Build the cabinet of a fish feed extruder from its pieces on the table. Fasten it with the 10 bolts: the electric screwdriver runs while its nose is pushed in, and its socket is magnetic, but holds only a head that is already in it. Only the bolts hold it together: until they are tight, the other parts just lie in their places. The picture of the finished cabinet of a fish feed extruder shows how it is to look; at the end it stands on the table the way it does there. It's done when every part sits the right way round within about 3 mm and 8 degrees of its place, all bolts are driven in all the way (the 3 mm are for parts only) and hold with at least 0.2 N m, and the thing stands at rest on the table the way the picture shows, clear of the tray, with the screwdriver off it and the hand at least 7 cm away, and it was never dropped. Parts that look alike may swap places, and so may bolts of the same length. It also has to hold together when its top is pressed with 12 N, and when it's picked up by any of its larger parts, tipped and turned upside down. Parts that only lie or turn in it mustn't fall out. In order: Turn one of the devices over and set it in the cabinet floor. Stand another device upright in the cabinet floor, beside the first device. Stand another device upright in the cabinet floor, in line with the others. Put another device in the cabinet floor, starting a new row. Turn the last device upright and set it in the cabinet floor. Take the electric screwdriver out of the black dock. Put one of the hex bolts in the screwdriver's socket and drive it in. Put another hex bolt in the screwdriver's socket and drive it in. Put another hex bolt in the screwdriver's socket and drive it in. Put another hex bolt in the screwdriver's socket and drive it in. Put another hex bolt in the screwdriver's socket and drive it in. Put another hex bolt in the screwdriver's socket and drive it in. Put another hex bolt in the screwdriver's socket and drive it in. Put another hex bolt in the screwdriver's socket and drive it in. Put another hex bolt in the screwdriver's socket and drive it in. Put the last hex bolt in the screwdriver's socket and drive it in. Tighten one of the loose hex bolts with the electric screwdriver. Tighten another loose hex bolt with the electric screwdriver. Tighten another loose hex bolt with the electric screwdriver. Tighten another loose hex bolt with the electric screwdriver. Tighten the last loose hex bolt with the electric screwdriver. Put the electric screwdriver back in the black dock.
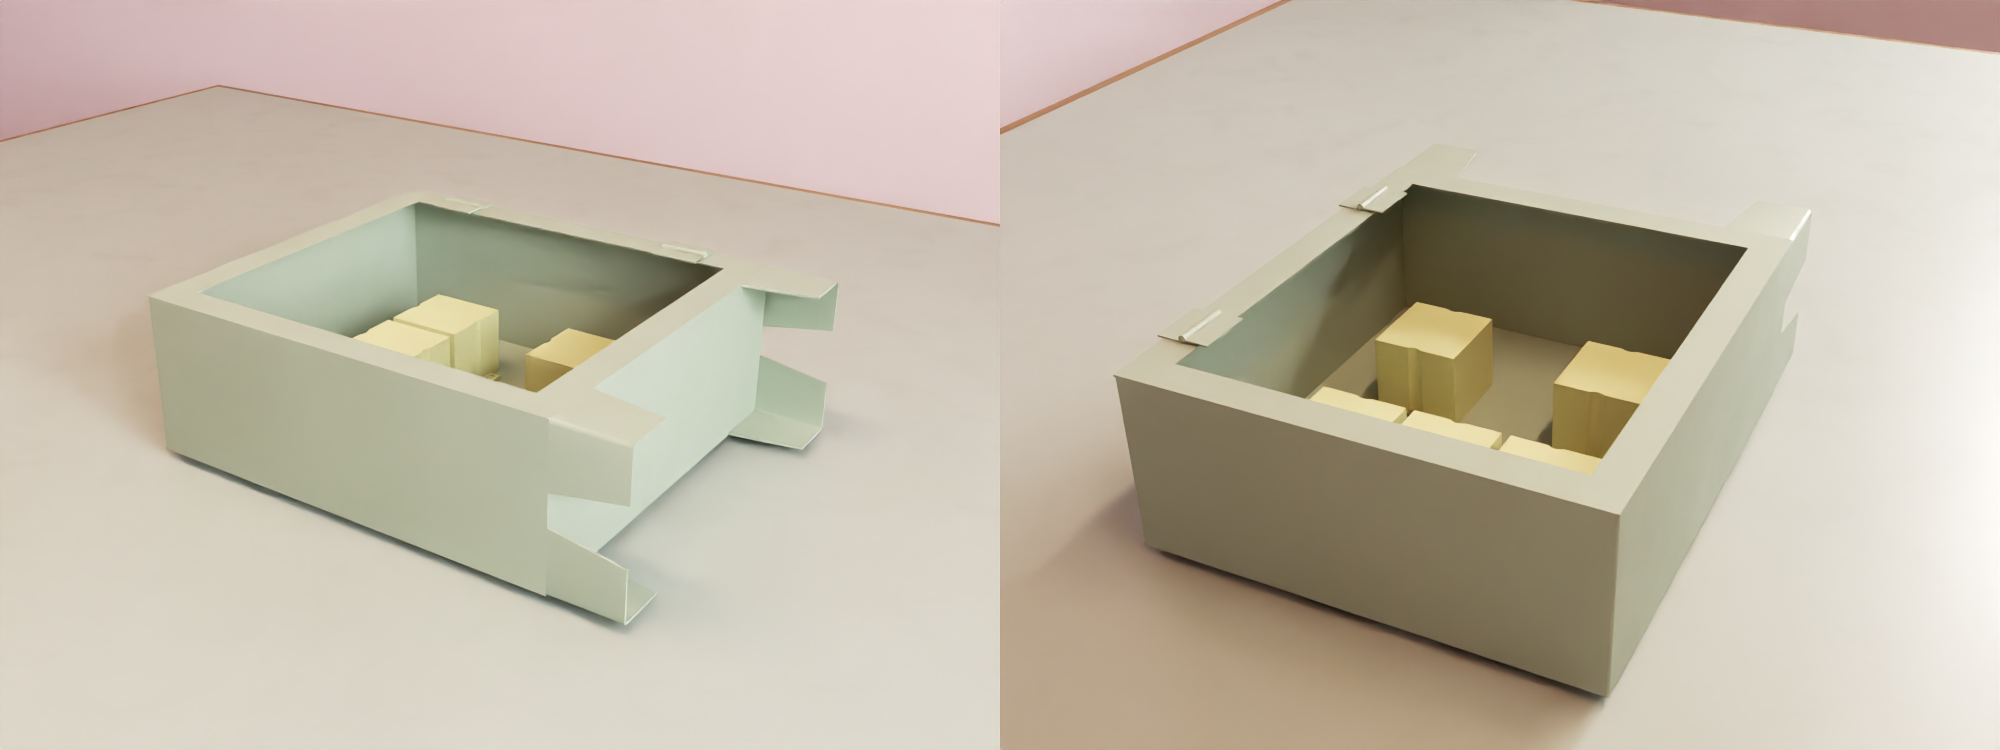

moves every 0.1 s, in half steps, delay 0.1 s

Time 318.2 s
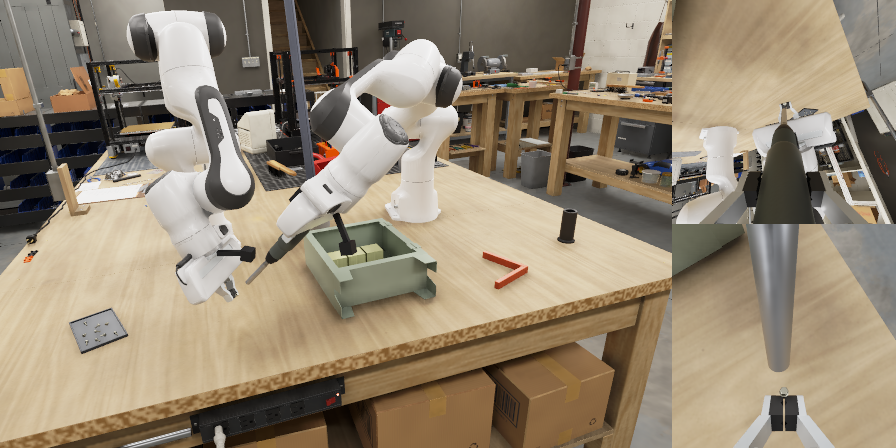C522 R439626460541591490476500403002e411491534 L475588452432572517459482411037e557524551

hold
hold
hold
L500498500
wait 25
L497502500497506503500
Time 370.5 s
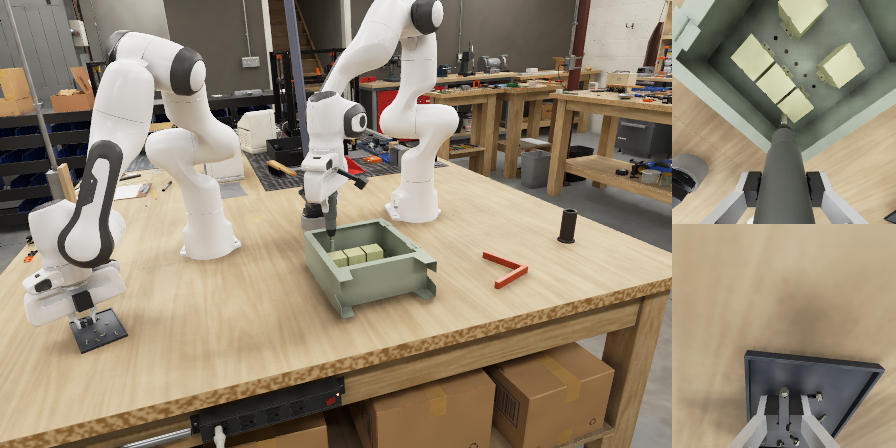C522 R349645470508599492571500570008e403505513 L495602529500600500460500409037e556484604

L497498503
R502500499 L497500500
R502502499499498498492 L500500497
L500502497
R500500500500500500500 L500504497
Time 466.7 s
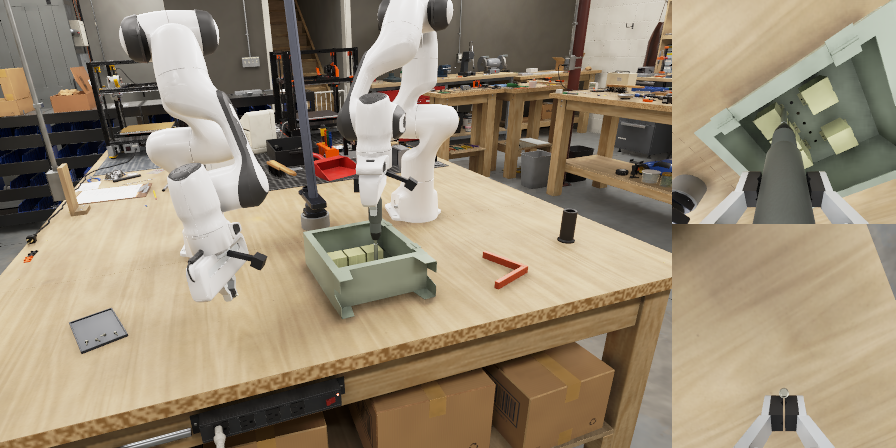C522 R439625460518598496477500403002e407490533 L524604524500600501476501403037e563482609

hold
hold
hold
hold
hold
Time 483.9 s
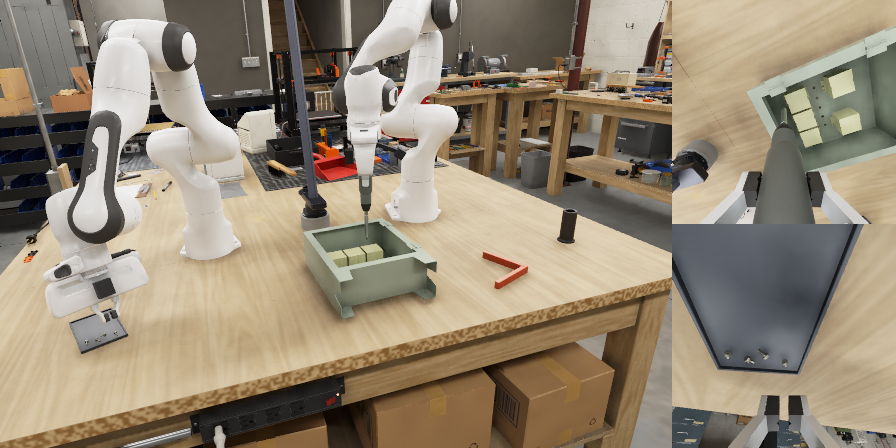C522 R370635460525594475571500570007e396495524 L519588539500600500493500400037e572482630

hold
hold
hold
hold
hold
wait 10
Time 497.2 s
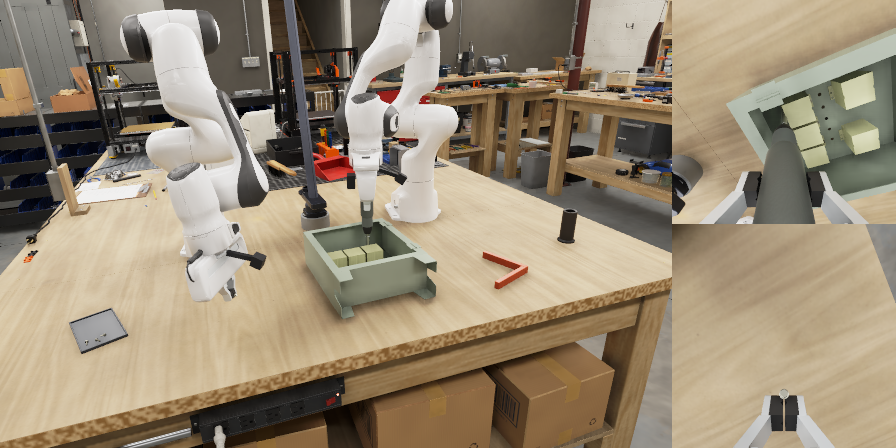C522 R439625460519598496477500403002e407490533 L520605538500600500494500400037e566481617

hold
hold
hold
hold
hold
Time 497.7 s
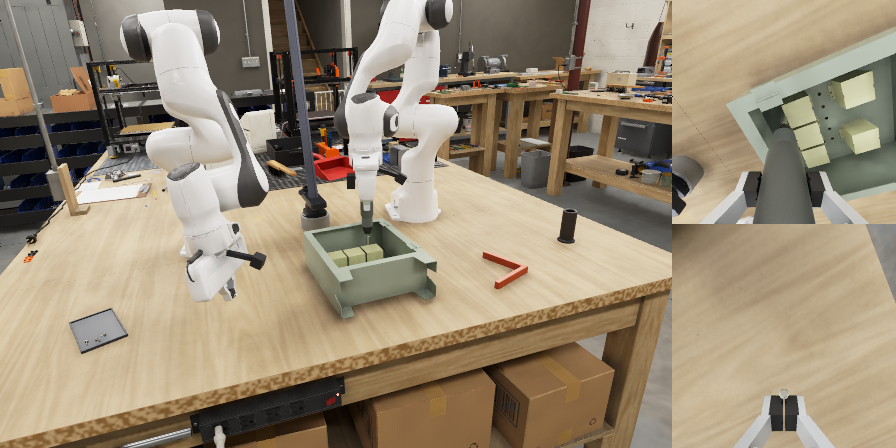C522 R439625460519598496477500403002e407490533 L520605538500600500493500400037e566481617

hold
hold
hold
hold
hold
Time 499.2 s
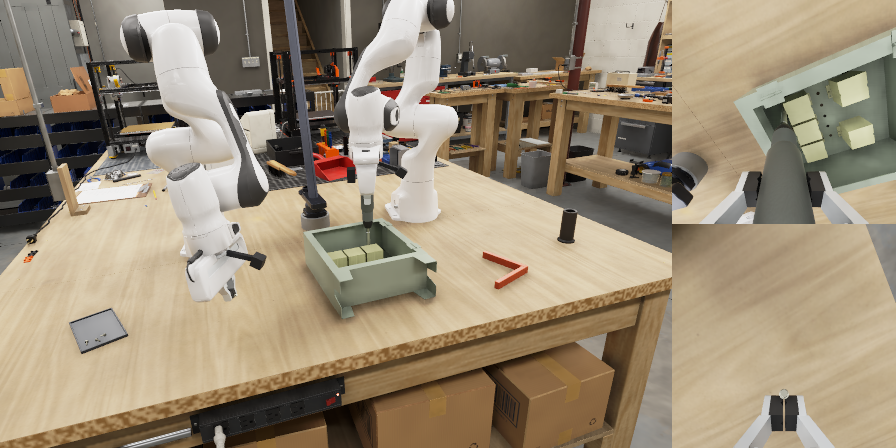C522 R439625460519598496477500403002e407490533 L520599538500600500493500400037e568481623

L495398497
L491396492
L484406469501504507500
L476428444502506512500
L468464425503508516500
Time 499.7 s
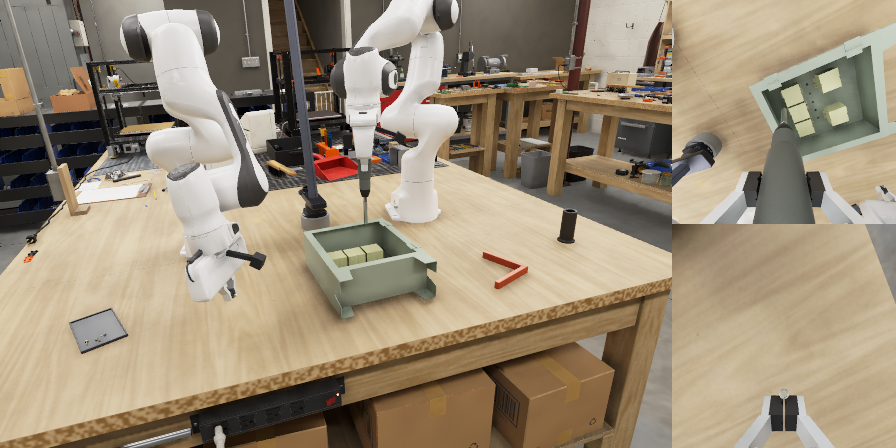C522 R438625460519598496477500403002e407490533 L518575536498600500492500400037e574482633

L462494415504510520500
L456514408504512523500
L454518405502512524500
L452518404501512526500
L455518401501512528500
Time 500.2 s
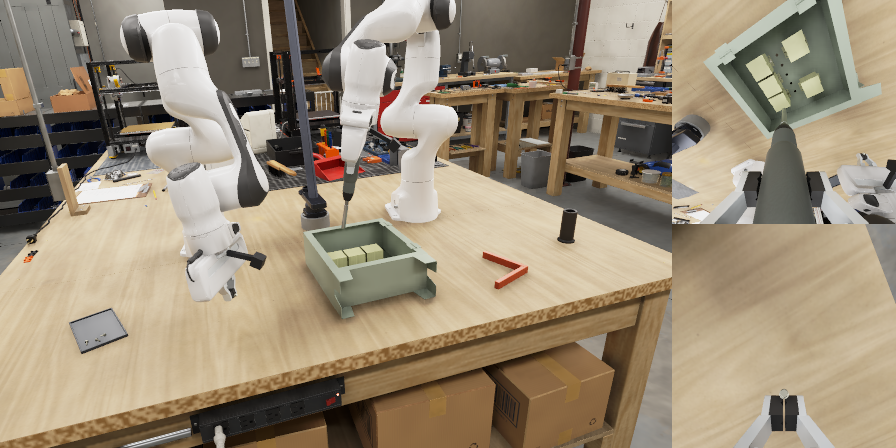C522 R439625460519598496477500403002e407490533 L508573514481598505481502402037e566482612

L457518400501514528500
L455518401501514528500
L455514401499512530500
L458512402498510528500
L461514405498510528500
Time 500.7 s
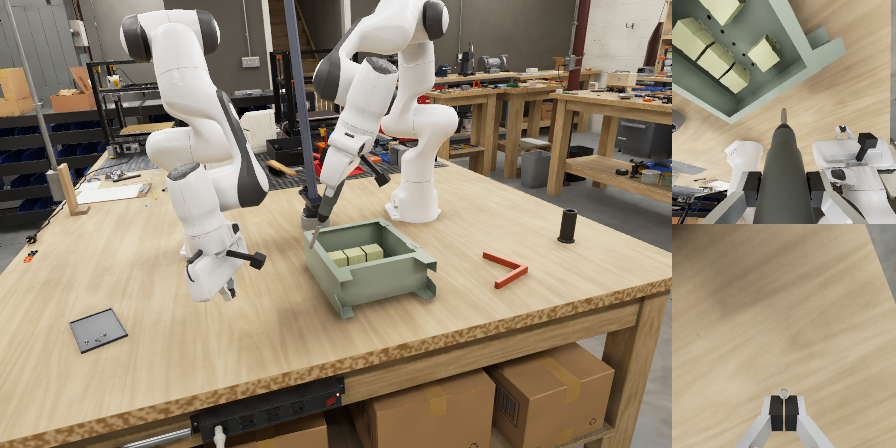C522 R439625460519598496477500403002e407490533 L496578488459591511469498405037e555490588

L459516409498510528500
L458516407498508528500e478568419
L455516407498508528500
L453520414496508527500
L455524425497506524500
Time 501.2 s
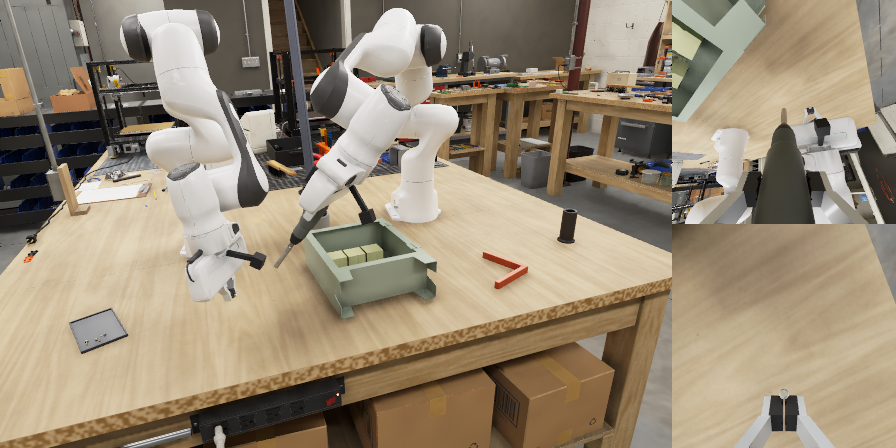C522 R439625460519598496477500403002e407490533 L485583463441579516461489409037e549507565

L456524451497504518500
L462524474
L471518491498500507500
L483512499
L494504500
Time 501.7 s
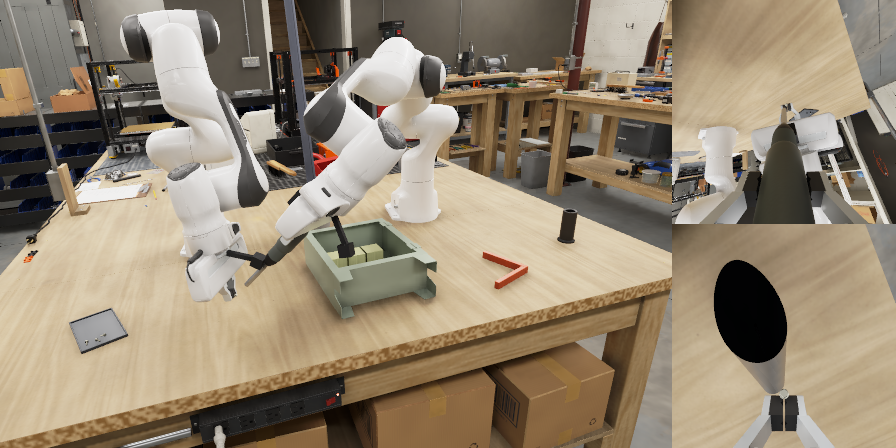C522 R439625460519598496477500403002e407490533 L475590452432571517459482411037e546523554

hold
hold
hold
hold
L500498500
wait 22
L500500500496504501500
L498502501490510503500
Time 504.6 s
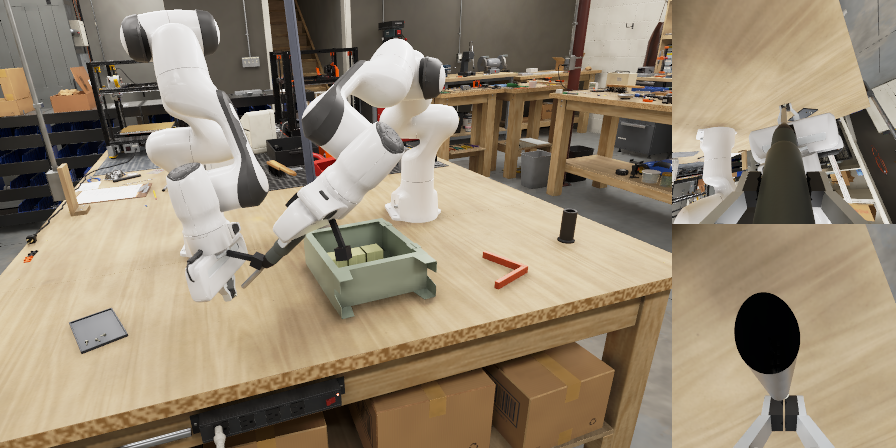C522 R439625460519598496477500403002e407490533 L474590452431571517459482411037e546523554

L496506501481520506500
L493508501470530507500
L492510499465536509500
L489510499464536510500
L490510501468534509500
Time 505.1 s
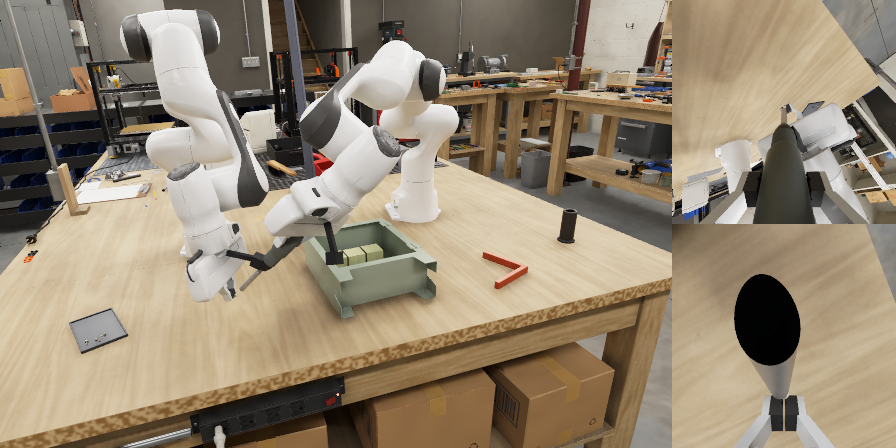C522 R439625460519598496477500403002e407490533 L472592452432571516443462427037e546524553

L490508501472530508500
R500498500 L493506498483518504500
L493504501493508504500
L494500500
L497500500
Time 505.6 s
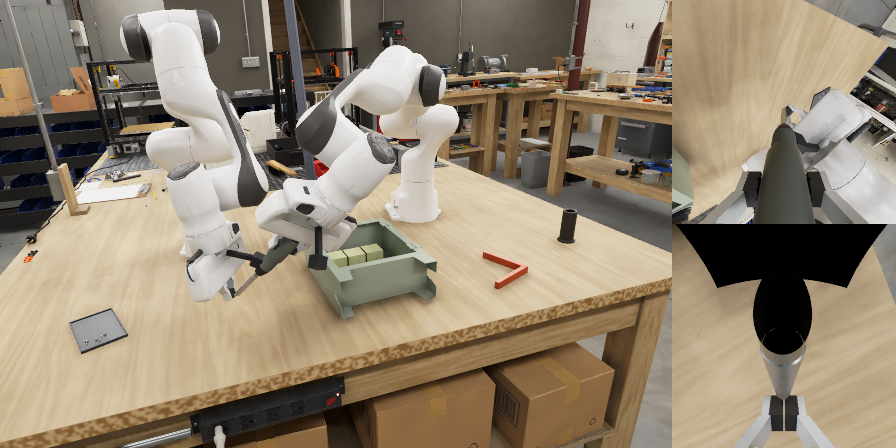C522 R439625460519598496477500403002e407490534 L470595452431571517432446451037e546526552

L500500500500500500500
L500502500
hold
L500500503
hold
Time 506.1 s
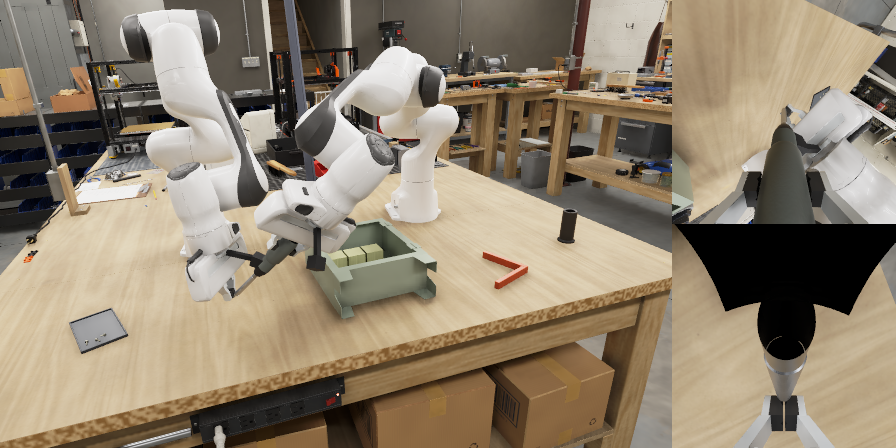C522 R439625460519598496477500403002e407490533 L469595452431571517432445452037e546527552

L496496501
L496496498
L497498497
L502502499
L505504503
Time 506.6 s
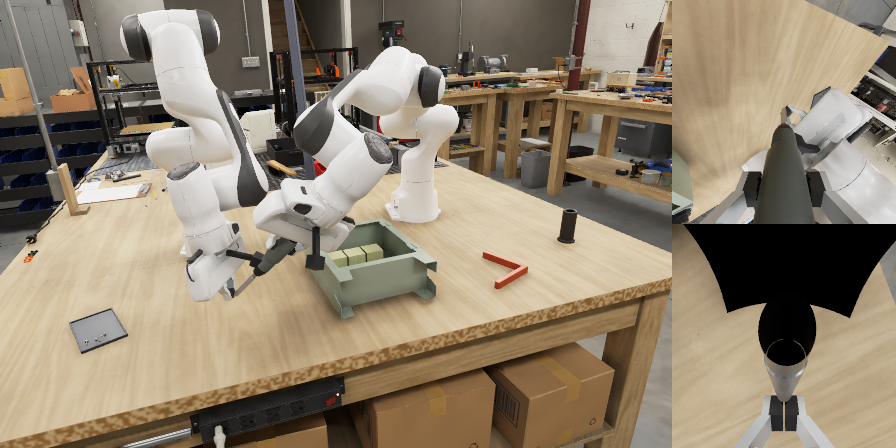C522 R438625460519598496477500403002e407490534 L469595452432571517431446452037e546527552

L502502506
L497498505
L496496501
L495498497
L497500497507494499500
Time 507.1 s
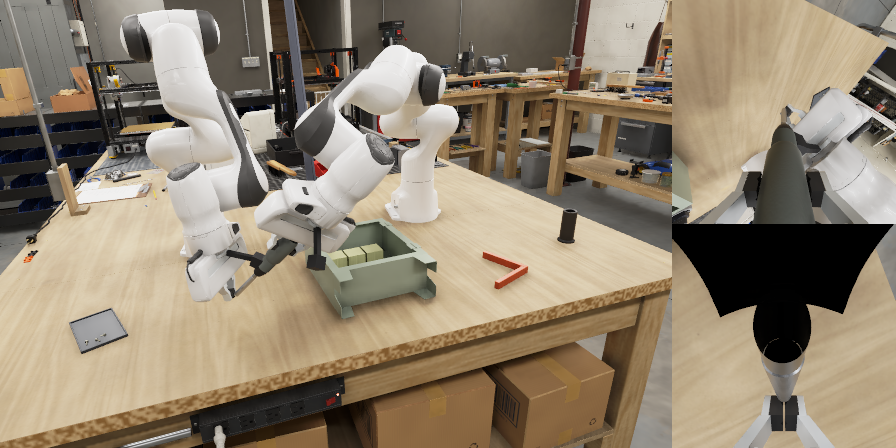C522 R438625460519598496477500403002e407490533 L469595453432571516432445451037e546526552

L497502500516484497500
L497502503520478496500
L497502503522478495500
L498500501522478495500
L497500500520480496500
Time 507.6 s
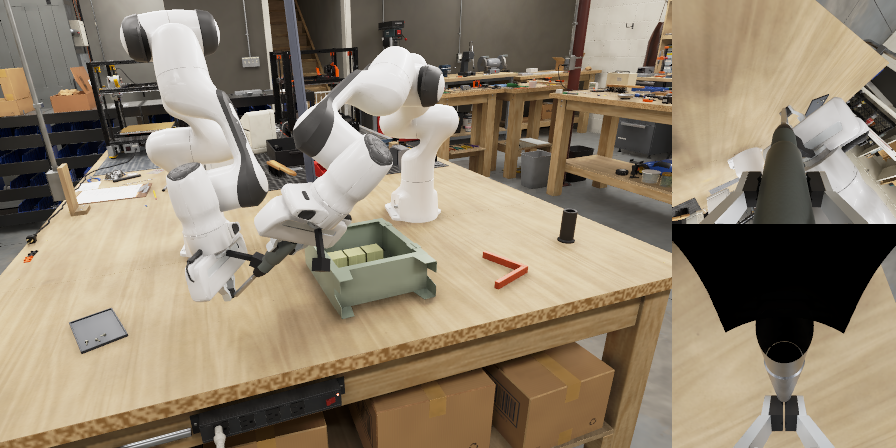C522 R438625460519598496477500403002e407490533 L469596453432571517438455436037e545527552

L498500501514486498500
Le493500504
hold
L497500500
hold
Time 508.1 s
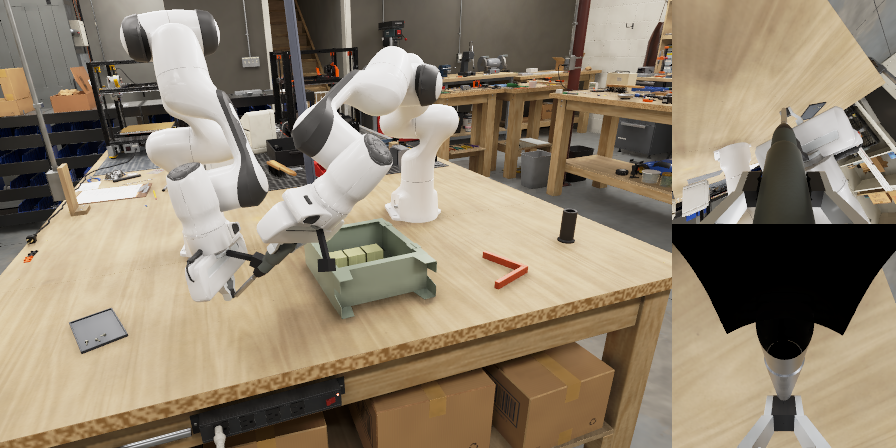C522 R438625460519598496477500403000e407490533 L469596453432571517444464425037e544527553

hold
hold
hold
hold
hold
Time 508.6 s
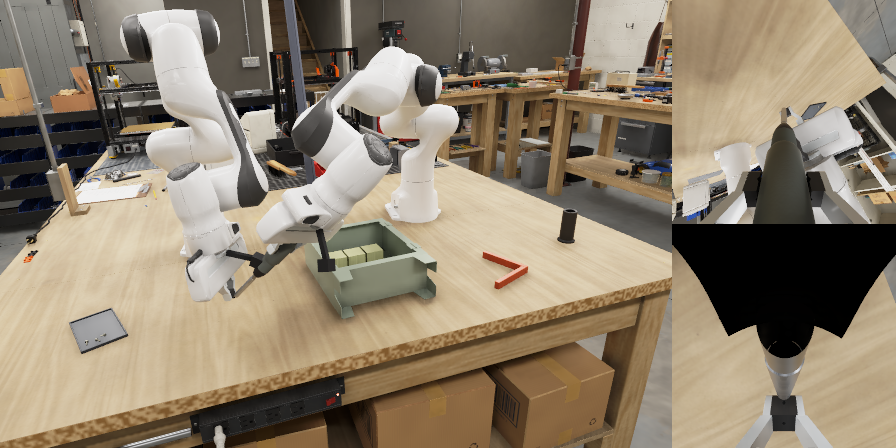C522 R438625460519598496477500403000e407490533 L469596453432571517444464425037e544527552

hold
hold
hold
hold
hold
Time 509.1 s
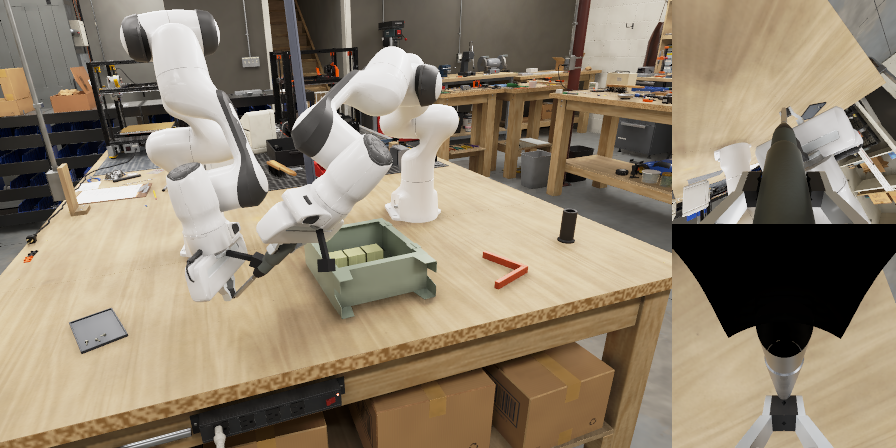C522 R438625460519598496477500403000e407490533 L469596453432571517444464425037e544527552

hold
hold
hold
hold
hold
hold
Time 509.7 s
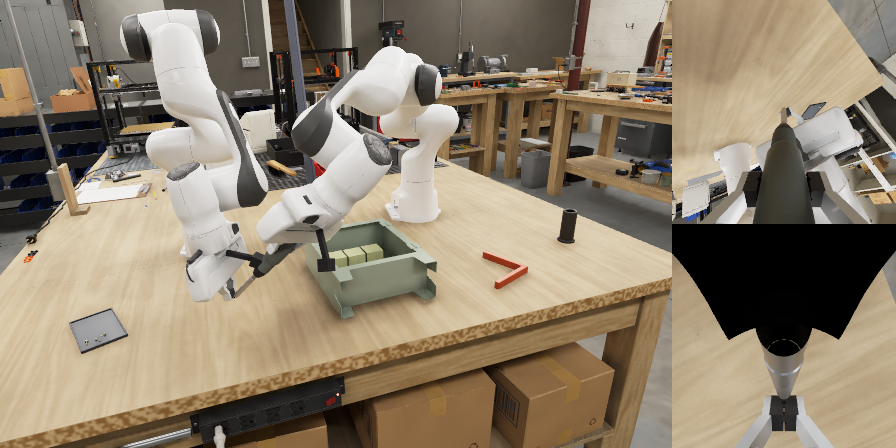C522 R438625460519598496477500403001e407490533 L469596453432571517444464425037e544527553

hold
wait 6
R501500502500500500514
R501500502500500500508
hold
hold
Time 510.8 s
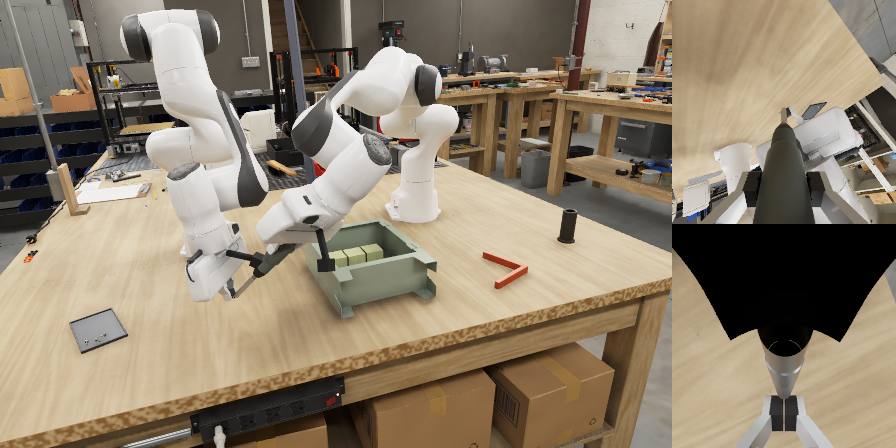C522 R438625460519598496477500403007e407490533 L469596453432571517444464425037e544527552

R500500500
L506494498
L512488498
L524476503499500498500
L531466515499500493500
L536462540496500483500
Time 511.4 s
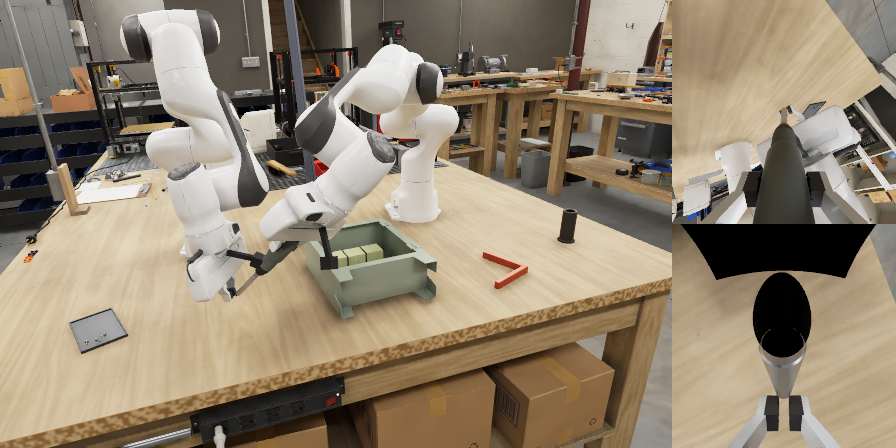C522 R439625460519598496477500403008e407490533 L471594453432571517444464425037e545525553

L537466565494500474500
R496500495 L537464581493500470500
R488502489500500503500 L544464583493502464500
R475504480500498503500 L544462586493502464500
R464504473500496506500 L544462589493502464500
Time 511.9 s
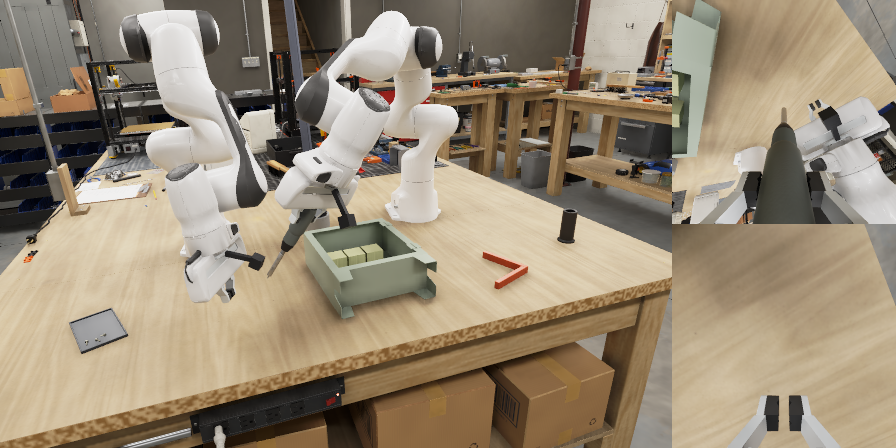C522 R437625459518598496477500403008e407491533 L481585469450586512437473427037e547503570

R446502462501496507500 L548462588493500464500
R437502457499494508500 L553462587493500464500
R418502456499494508500 L550460584493502464500
R406502464501494510500 L545460580493502464500
R397502472501496510500 L541474576493502467500
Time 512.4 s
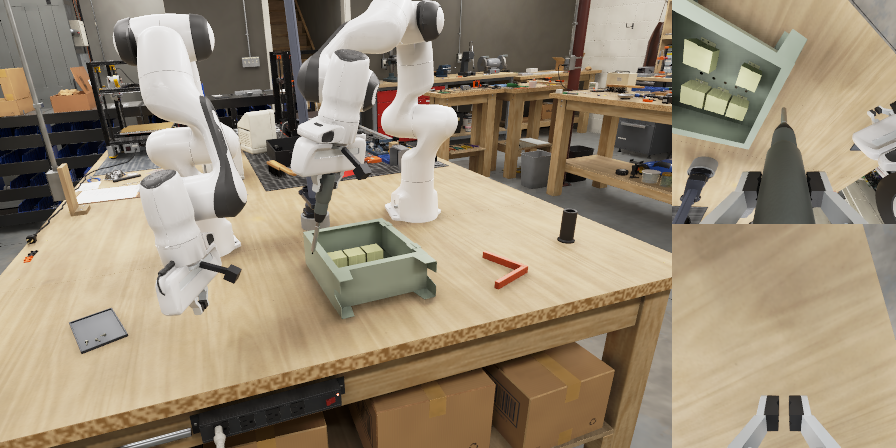C522 R423626449512599497482499402008e404493528 L494575492479598505431489428037e554488592

R396506483502494512500 L540492568494500471500
R393506491500494513500 L528528545496500480500
R390502497499494511500 L510558518
R392498505501494510500 L503572503
R394498514502494512500 L499560498
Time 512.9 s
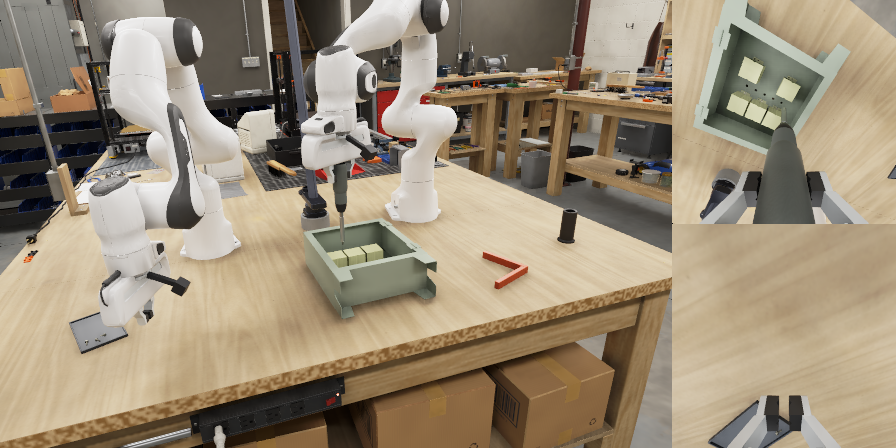C522 R395627445502600498488498401008e398494526 L502578506500600500430500429037e559484602

R403498528502494512500 L499540498500500500500
R406502541502494512500 L498526501
R419510550501494510500e489496509 L500510500
R431522551502496509503
R453530540501496507503
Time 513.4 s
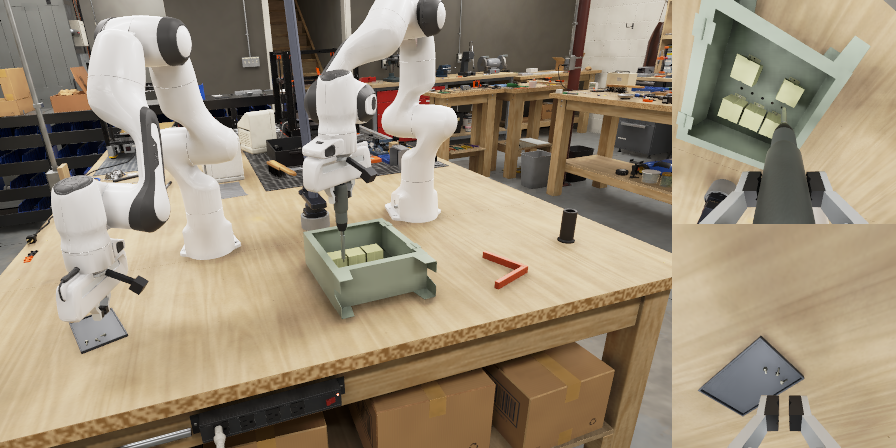C522 R369628453493600499494499400008e392493528 L502588506500600500430500429037e556485599

R470536526502498506497
R488532513
R498524504
hold
R502504499
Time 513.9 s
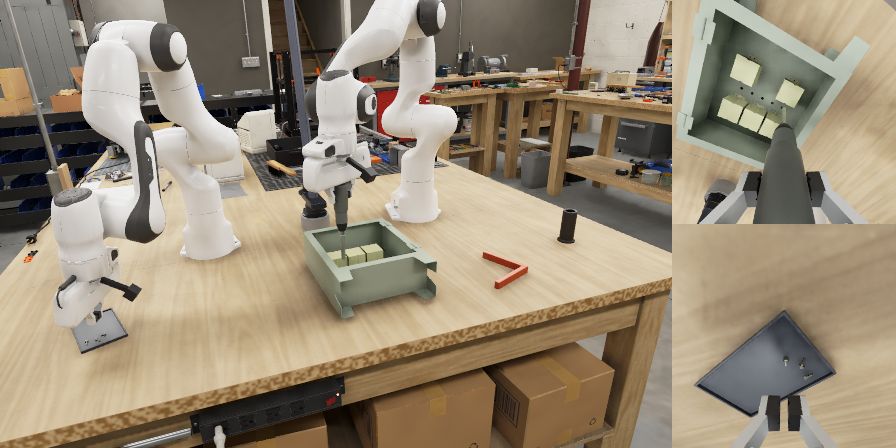C522 R362635460489599501496500400006e391496524 L502588506500600500430500429037e556485599

hold
hold
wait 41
L500502500
L500510500
R500502500 L500520500
